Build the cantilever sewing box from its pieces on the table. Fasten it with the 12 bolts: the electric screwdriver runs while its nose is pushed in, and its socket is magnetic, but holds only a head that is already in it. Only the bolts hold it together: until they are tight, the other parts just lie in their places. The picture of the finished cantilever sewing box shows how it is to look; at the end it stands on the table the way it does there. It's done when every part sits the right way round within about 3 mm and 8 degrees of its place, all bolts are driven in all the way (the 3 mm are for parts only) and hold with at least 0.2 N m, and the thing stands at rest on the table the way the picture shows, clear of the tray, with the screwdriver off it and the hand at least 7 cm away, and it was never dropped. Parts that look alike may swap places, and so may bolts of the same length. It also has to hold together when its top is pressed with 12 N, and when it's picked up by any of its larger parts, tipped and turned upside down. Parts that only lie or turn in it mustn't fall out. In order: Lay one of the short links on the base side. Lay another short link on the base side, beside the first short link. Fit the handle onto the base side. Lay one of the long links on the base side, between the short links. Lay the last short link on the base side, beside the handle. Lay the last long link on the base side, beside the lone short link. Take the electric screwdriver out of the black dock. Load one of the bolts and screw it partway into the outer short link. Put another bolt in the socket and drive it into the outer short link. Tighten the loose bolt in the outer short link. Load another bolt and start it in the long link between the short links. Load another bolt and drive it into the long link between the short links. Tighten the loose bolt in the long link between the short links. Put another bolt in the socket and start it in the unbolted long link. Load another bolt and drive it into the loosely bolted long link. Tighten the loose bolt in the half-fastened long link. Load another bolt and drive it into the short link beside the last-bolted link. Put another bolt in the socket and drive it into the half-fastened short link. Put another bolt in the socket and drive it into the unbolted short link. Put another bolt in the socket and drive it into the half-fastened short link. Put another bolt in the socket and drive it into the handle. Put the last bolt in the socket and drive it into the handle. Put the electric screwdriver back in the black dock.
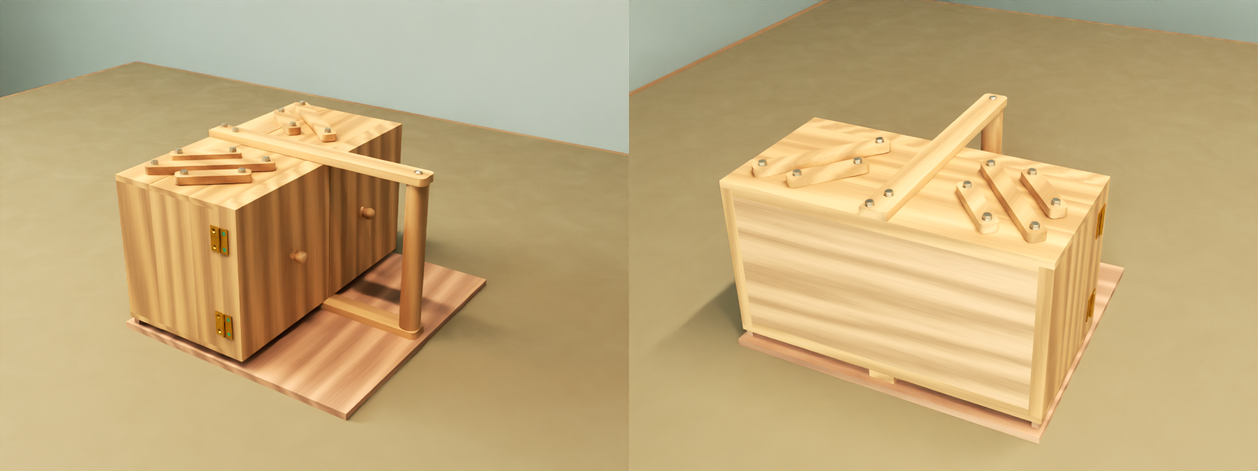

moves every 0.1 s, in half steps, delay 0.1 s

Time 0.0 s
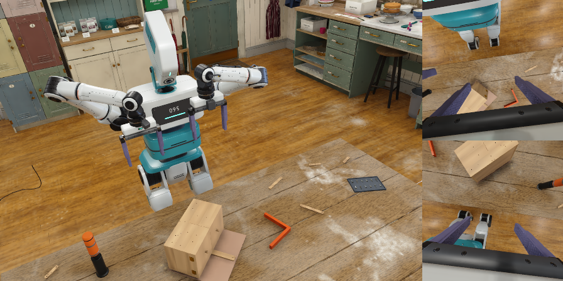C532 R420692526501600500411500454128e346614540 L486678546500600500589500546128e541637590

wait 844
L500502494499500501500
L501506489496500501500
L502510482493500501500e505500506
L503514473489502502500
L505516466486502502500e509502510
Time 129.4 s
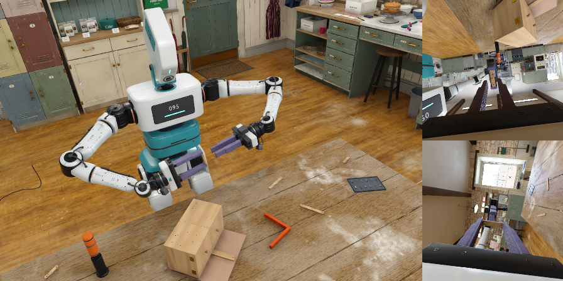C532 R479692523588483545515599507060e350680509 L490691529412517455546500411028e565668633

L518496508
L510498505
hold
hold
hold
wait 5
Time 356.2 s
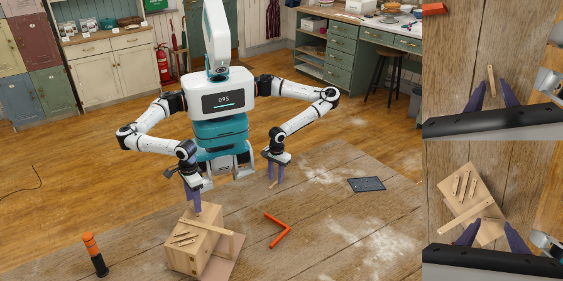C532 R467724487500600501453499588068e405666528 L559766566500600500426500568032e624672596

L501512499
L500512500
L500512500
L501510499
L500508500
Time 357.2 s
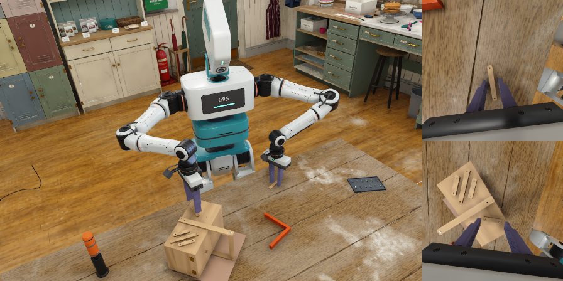C532 R467724487500600501453499588068e405666528 L559770565500600500426500568032e623674595

hold
hold
hold
hold
hold
L500500500500500500468
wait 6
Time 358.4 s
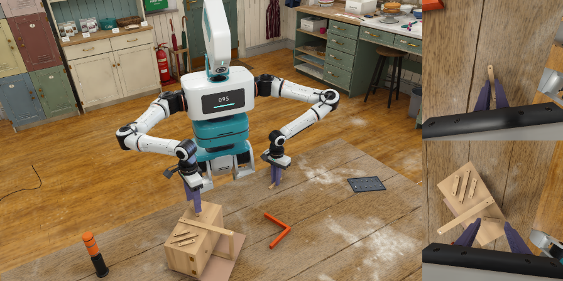C532 R467724487500600501453499588068e405666528 L559770565500600500426500568012e623674595

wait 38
R500500500500500500503
R505496503500500494500 L500484500
R514490509504500486508 L500462500
R522484518507500478500 L493444495498498507500
R527480524509500471514 L484436488498494515500
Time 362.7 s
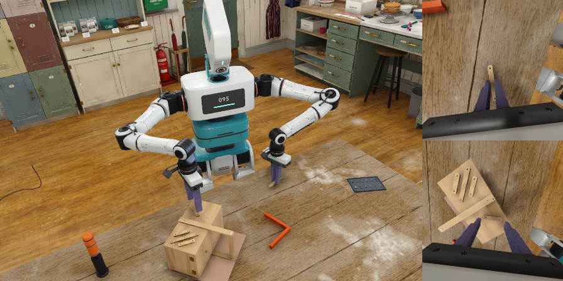C532 R470722488507600502453501588076e403667530 L559764565499600500426499568012e625671598

R532474527508500466500 L477438480497488524500
R535472528509500465505 L472446471495486531500
R535472528511500464500 L468452470494484535500
R534474526509498462507 L466456468494484535500
R534474526509498462500 L466456468495484537500
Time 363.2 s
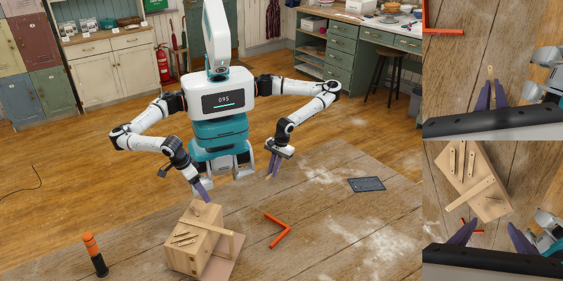C532 R479715496538592511454509589095e394671535 L552748558473596493421482558012e629667609

R532474527511500464505 L466454468498484537500
R532472527511500464500 L468454470498486537500
R532472527509500462506 L468454470498486537500
R532470527509500462500 L468454470499486538500
R531468526511500464506 L468454470499488538500e502502511
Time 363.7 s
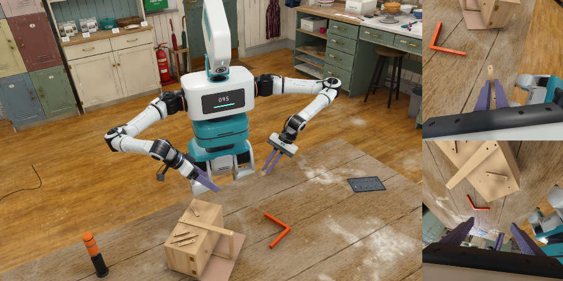C532 R487707503567572518459516590106e387676541 L543735550444581485424456548012e631669616

R531468526511500464500e482516522 L468454467501488537500
R531468526508500464506 L468452467502488538500e500510503
R530464527508500464500 L469450468502490538500
R530468527511498464506 L474450467502490538500
R530466524509498462500 L474448464505490539500
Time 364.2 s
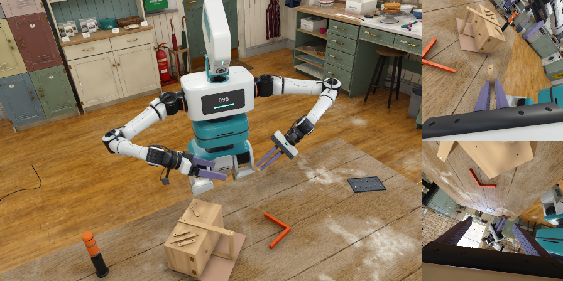C532 R496698511587543523465522591124e383683547 L535722541421557479440431540012e630671617

R531470526509500465504 L471448467505492539500
R537474526507500469500e502522509 L471448467505494539500
R544478525507500472500 L471450467505494539500
R551488521505500482500 L472450469506494540500
R550498517502500490500 L473448470506496540500
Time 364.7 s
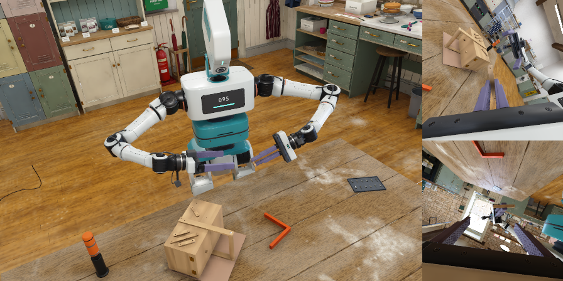C532 R506691518596514526472524593128e385690548 L527708531407526475467411532012e628679612

R540502512 L475450472506498537500
R528504507 L477454475505498536500
R515502502 L482458476504498531500
L486464481504500526500
R500500500 L489474488503500519500
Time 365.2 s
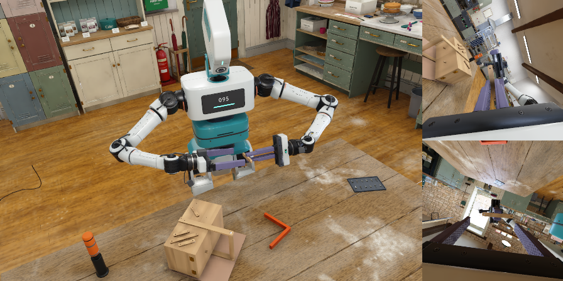C532 R515691520596511526472524593128e388692545 L522695524404496474497404527012e624689606

L493484493502500511500
L498492494
L499498499500500503500
hold
hold
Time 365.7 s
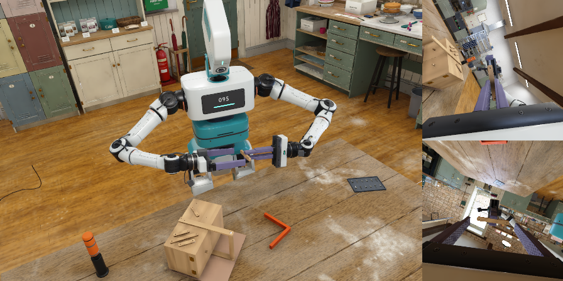C532 R515691520596512526472524593128e388692546 L520692522404488474505403526012e623691605

hold
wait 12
R501500501
R510502505
R519504507
R524504508
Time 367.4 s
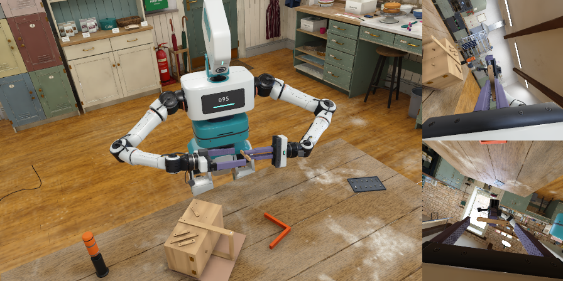C532 R517692521596512526472524593128e389693545 L520692522404488474505404526012e623691605

R524504508499500501500
R521502508
R517502504
R510502502
hold
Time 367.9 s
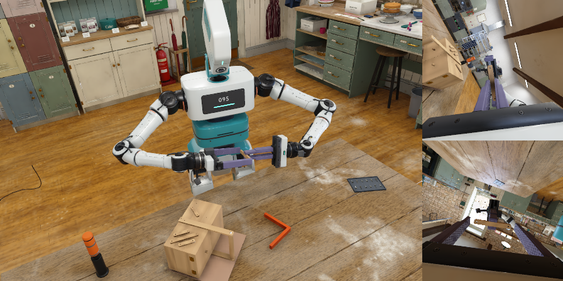C532 R522693523596512526472524593128e392694543 L520692522404488474505404526012e623691605

hold
R500500500500500500460
R500500500500500500460
R500500500500500500460
R500500500500500500460
R500500500500500500490
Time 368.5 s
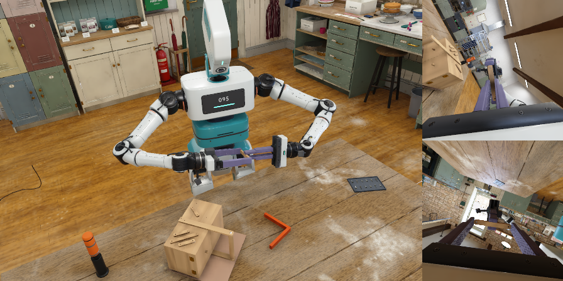C532 R522693523596512526472524593106e392694543 L520692522404488474505404526012e623691605

R500500500500500500490
R500500500500500500490
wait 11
L500500500500500500516
hold
hold
hold
L503500500
L517502504
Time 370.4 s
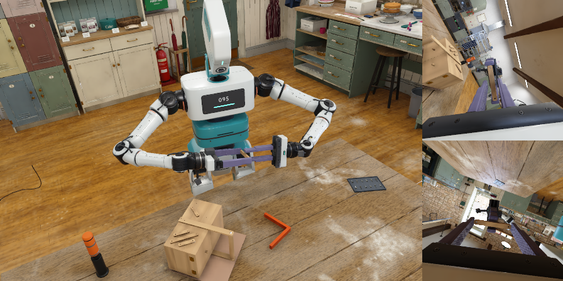C532 R522693523596512526472524593106e392694543 L520692522404488474505404526028e623691605

L534504508
L549506513
L554506516
L549506516
L539504514
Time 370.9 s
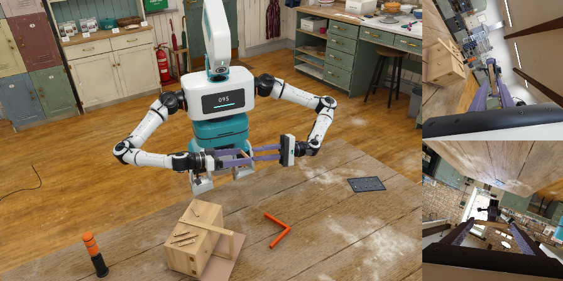C532 R522693523596512526472524593106e392694543 L532693525404488474505404526028e626689612

L526502509
L518502502
L508502500
hold
hold
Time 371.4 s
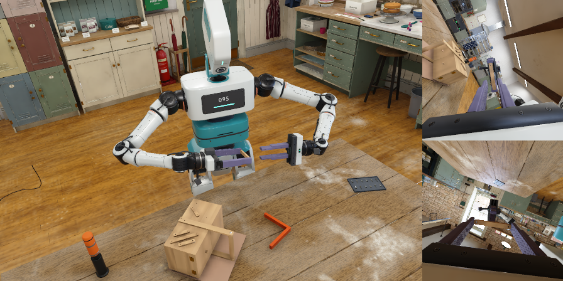C532 R522693523596512526472524593106e392694543 L537694527404488474505404526028e627688615

hold
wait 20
R493506495498500507500
R485512489498500515500
R474518483494500524500
R467522475493500531500
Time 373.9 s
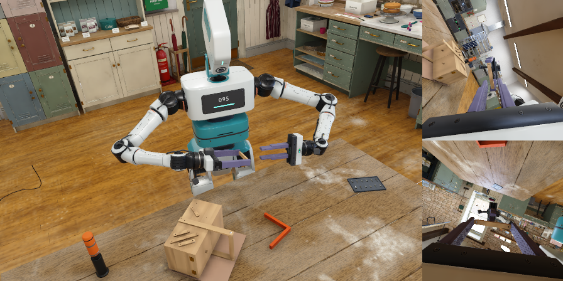C532 R519695521594523525469524592106e391689542 L537694527404488474505404526028e627688615

R462526472492500534500
R459528472491500535500
R458528471491500535500
R458528471492500536500
R459526469492500536500
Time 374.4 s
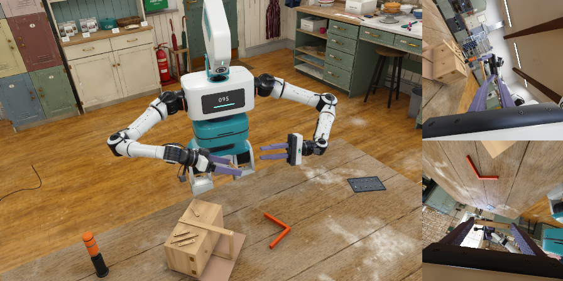C532 R507702513581554523462520590106e391679539 L537694527404488474505404526028e627688615

R459524469491500535500e511462485
R458526471491500535500
R455526470489502536500
R456524472491500538500
R456522472492500536500
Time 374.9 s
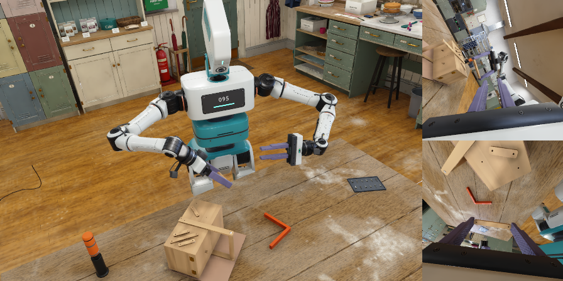C532 R496709504559579517457513589106e395670535 L537694527404488474505404526028e627688615

R456522469491500535500
R454522469491500535500
R455522470491500535500
R456522469491502535500
R456520469491502535500
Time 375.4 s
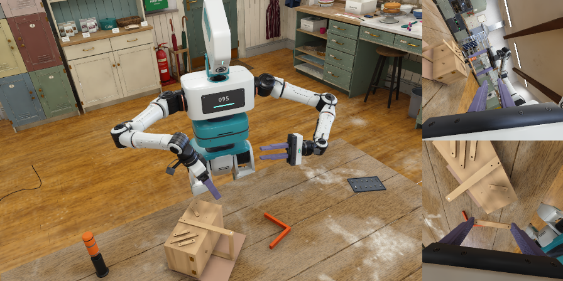C532 R483715496529595509454506589106e401664530 L537694527404488474505404526028e627688615

R455520470491500535500
R458524473491500532500
R462528475491500529500
R471536483493500522500
R481542490496500514500
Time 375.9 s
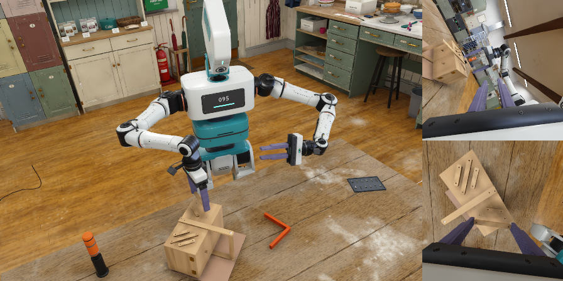C532 R473723489502600501453500588106e407662527 L537694527404488474505404526028e627688615

R490538495
R497526497
R501512499
R500504500
hold
